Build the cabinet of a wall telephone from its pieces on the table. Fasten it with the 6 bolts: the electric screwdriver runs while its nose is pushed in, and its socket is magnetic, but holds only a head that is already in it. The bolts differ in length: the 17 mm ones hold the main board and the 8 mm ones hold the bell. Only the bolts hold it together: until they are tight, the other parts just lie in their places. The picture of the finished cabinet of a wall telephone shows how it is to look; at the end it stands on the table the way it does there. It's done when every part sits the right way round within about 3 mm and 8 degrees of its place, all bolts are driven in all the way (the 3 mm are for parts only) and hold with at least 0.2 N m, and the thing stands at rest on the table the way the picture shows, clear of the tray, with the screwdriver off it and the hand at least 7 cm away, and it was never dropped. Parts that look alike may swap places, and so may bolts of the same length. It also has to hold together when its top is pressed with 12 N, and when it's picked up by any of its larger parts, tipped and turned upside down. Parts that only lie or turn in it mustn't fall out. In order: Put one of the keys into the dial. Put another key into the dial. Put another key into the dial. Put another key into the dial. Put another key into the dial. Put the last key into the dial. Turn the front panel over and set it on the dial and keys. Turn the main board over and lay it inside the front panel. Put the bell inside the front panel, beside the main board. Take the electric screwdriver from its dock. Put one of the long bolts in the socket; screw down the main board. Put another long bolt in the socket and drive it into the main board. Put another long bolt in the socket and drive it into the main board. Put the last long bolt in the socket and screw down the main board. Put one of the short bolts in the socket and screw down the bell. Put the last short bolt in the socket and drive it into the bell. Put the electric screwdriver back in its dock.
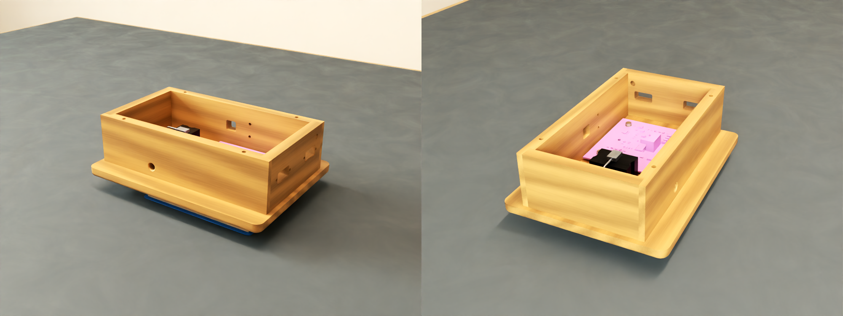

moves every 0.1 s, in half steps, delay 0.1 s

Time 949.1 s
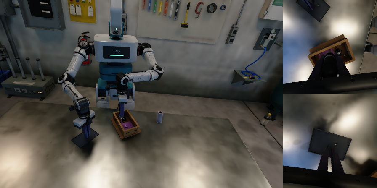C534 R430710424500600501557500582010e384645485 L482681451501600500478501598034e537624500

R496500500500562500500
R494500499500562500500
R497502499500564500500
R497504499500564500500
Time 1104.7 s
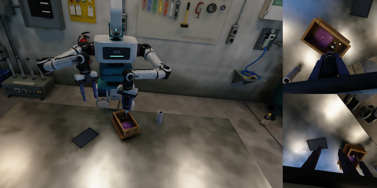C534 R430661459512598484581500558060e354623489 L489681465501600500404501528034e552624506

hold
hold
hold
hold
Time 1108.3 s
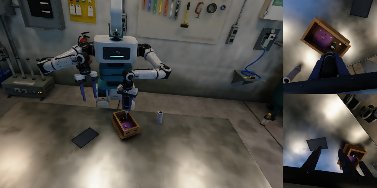C534 R430661459512598484581500558060e354623489 L489681465501600500404501528034e552624506

hold
hold
hold
hold
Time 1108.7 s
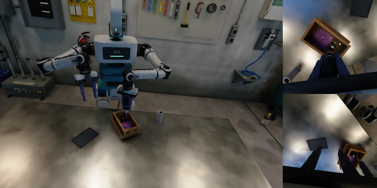C534 R430661459512598484581500558060e354623489 L489681465501600500404501528034e552624506

hold
hold
hold
hold
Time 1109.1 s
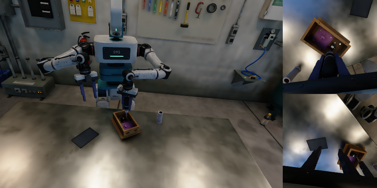C534 R430661459512598484581500558060e354623489 L489681465501600500404501528034e552624506

hold
hold
hold
hold
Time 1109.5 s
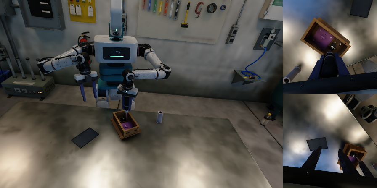C534 R430661459512598484581500558060e354623489 L489681465501600500404501528034e552624506

hold
hold
hold
L498504501
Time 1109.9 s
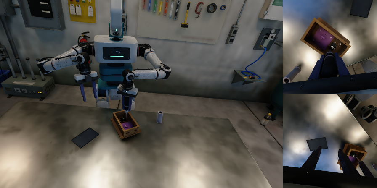C534 R430661459512598484581500558060e354623489 L489681465501600500404501528034e552624506

L496482500
L494450502
L494416502e499446491
L513404501e514426500
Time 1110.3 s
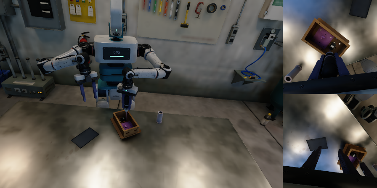C534 R430661459512598484581499558060e354623489 L489677465502600501404501528034e551622505

L551418505e543424520
L581444512
L595474518e568480547
L599486517
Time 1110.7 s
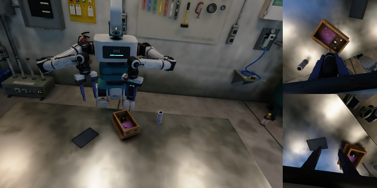C534 R430661459512598484581499558060e354622490 L498660466500600500404500528034e559608509

L600488519
L598486520
L598490520
L600488515e547494558
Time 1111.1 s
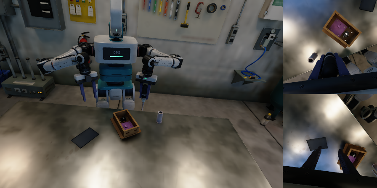C534 R430661459512598484581499558060e354623489 L520657470500600500404500528034e574608521

Re498494501 L600486515
L595486515
L587492513
L567506512
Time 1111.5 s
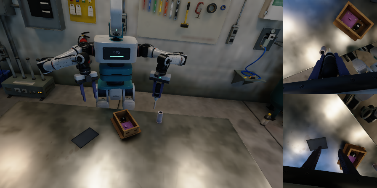C534 R430661459512598484581499558060e354622489 L544655474500600500404500528034e585607536

L538520507
L515524502
L504514500
hold
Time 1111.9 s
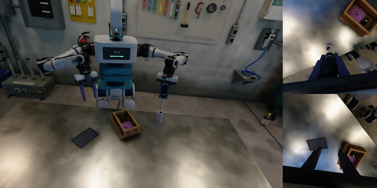C534 R430661459512598484581499558060e354622489 L552658475500600500404500528034e587609539

hold
hold
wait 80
L500504500
L503518501
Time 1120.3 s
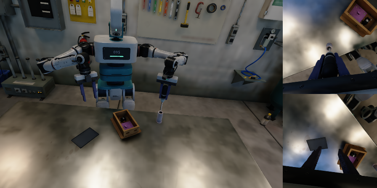C534 R430661459512598484581499558060e354622489 L552659475500600500404500528034e587609540

L504534500
L503546501
L500554500
L502560499
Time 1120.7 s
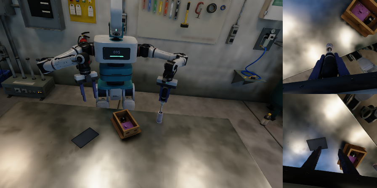C534 R430661459512598484581499558060e354622489 L552666475500600500404500528034e587612541

L502560499
L500558500
L498548501
L499534503
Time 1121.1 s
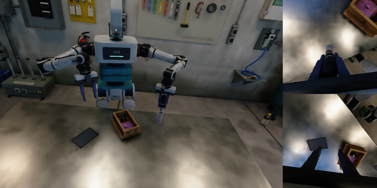C534 R430661459512598484581499558060e354622489 L553680475500600501404500528034e587617541

L498522504
L498516501
L498512501
hold
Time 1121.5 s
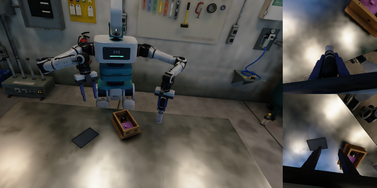C534 R430661459512598484581500558060e354622489 L553686475501600500404501528034e587619542

hold
hold
L496500500501500502500
hold
hold
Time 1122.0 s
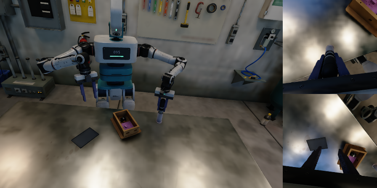C534 R430661459512598484581500558060e354622489 L553687475501600500404501528034e587619542

hold
L497498502
L498498501501500502526
hold
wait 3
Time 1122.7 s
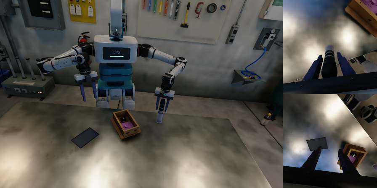C534 R430661459512598484581499558060e354622489 L553687475501600501404500528060e587619542

L501486502
L500466500
L498450501e502476499
L498444501
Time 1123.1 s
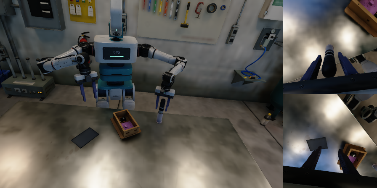C534 R430661459512598484581500558060e354622489 L553683475501600501404500528060e587618542

L502442499
L501440494
L500440496
L496442498
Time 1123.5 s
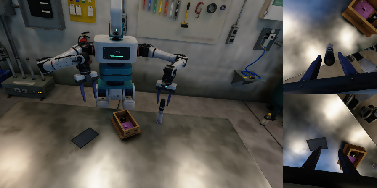C534 R430661459512598484581500558060e354622489 L553669475500600501404500528060e587612540

L498454501
L501464502
L503478501
hold
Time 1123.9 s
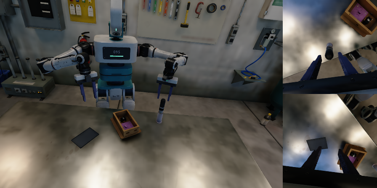C534 R430661459512598484581500558060e354622489 L552660475501600501404500528060e587610540

hold
hold
hold
hold
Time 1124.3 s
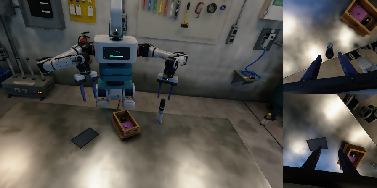C534 R430661459512598484581500558060e354622489 L553659475501600501404500528060e587609539

hold
hold
hold
hold
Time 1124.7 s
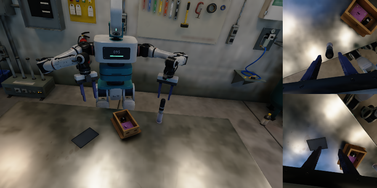C534 R430661459512598484581500558060e354622489 L553659475501600501404500528060e587609539

done
